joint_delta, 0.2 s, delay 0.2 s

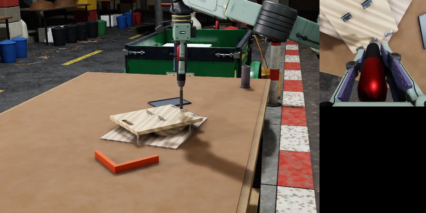R joints -62 105 77 97 74 100 -56, 718 100 196, 1 0 -100, 31 -95 0, 29. Torso joints 610. Base. Camera 386 1511 483, 27 -92 -28, -96 -27 -2

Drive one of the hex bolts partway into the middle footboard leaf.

R499496504504506494500486 B500500500
